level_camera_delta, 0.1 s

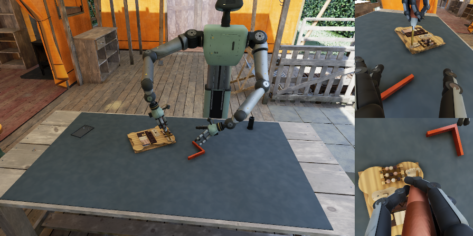R -99 851 1308, 34 94 -3, 30 -14 -94, 25, tips 0 -15 143, 23 -10 141, 0 27 148, -23 -3 144. L 135 899 1283, -90 42 11, 12 0 99, 126, tips 0 76 145, 23 -102 130, 0 -74 147, -23 -102 129. Base. Camera 987, 0 52 86, 100 0 0

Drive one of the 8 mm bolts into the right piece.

R494502501500499492485t500527484i500495497m500474492r500494497 L500500499t500500500i500499498 B500500500
